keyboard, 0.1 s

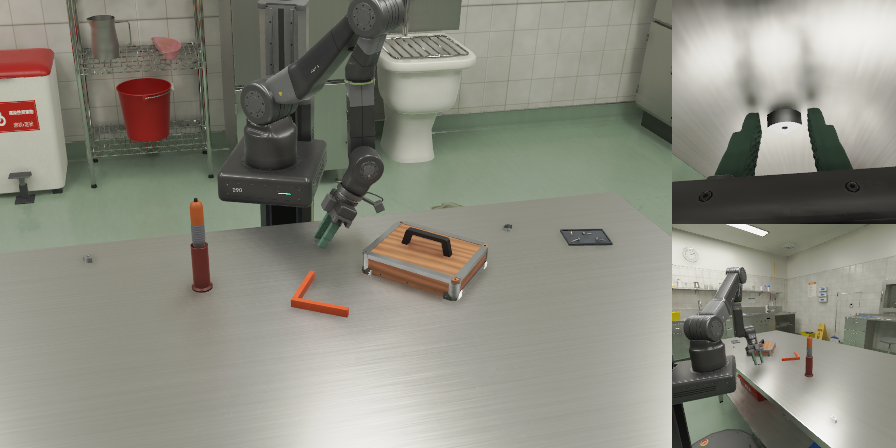R -23 987 1783, -49 87 -12, 22 -1 -98, 37. Base. Camera 1005, 1 47 88, 100 -1 0

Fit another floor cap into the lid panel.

> x3
